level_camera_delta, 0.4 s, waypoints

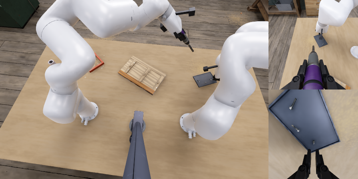R 584 734 431, 20 98 -6, 25 0 97, 11. L 258 469 546, 72 69 -8, -12 0 -99, 29. Camera 785, 0 91 41, 100 0 0

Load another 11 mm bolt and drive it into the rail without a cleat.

R498510502500493500500 L500499501500499500471
